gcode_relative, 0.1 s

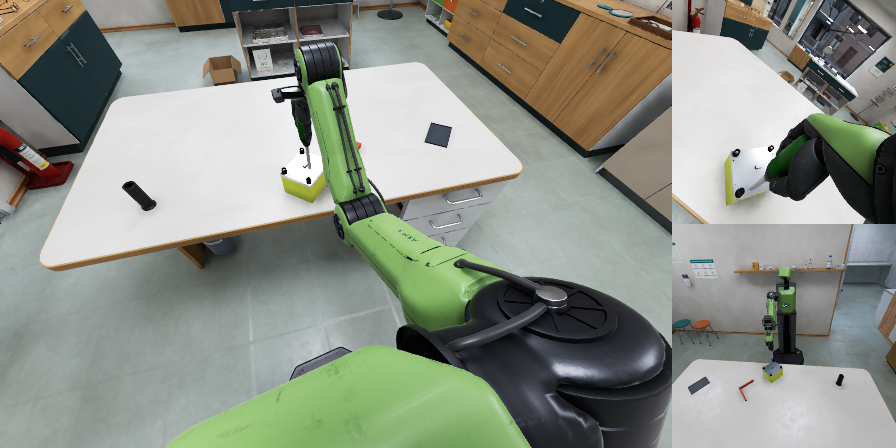R 670 -163 1037, 0 -1 -100, 100 -2 0, 28, tips 16 23 124, 24 66 125, 5 65 125, -10 43 56. Base. Head -22 56. Camera 116 -27 1435, 52 -21 -83, -38 -93 0

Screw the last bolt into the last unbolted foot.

G91 G1 X0.0 Y0.0 Z0.0 A0.0 B0.0 C0.0 S13.0
M100 (thumb) -1.6 0.0 0.0
